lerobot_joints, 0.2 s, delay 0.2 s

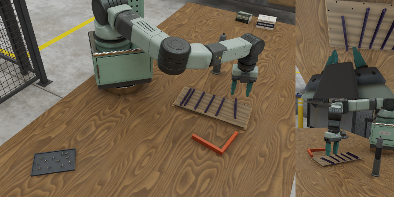R joints -21 98 87 84 -99 84 132, 283 462 81, 2 4 -100, -46 -89 -4, 50. Camera 1068 -147 809, -74 19 -65, 24 97 1
{"j1.pos": -20.5, "j2.pos": 97.6, "j3.pos": 87.1, "j4.pos": 84.0, "j5.pos": -98.8, "j6.pos": 84.3, "j7.pos": 132.3, "grip.pos": 53}

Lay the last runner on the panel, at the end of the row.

{"j1.pos": -21.3, "j2.pos": 97.4, "j3.pos": 87.1, "j4.pos": 81.4, "j5.pos": -97.1, "j6.pos": 85.5, "j7.pos": 130.4, "grip.pos": 53}
